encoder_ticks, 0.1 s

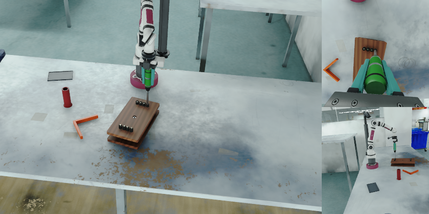R joints -11 9 111 -19 70 2, 328 65 221, 0 -1 -100, 17 99 0, 34. Camera 1758 244 1191, -79 -6 -62, -11 99 4
1919,2155,3314,1828,2843,2073,34

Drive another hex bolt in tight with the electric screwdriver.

1918,2158,3319,1832,2833,2076,0
